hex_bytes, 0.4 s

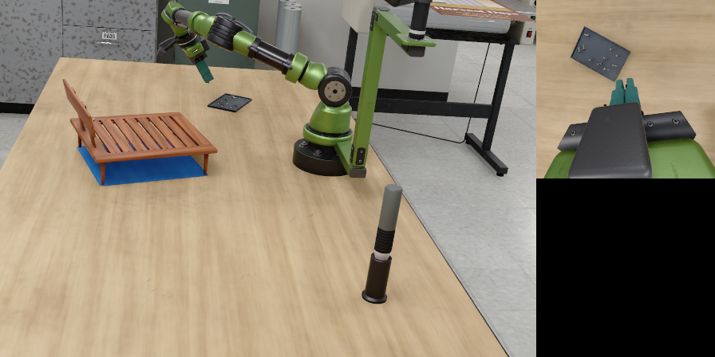R -123 637 2184, 48 86 17, 32 0 -95, 6. Camera 748, 4 40 92, 100 -10 0

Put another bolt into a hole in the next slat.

52EB025658765BB735FFA
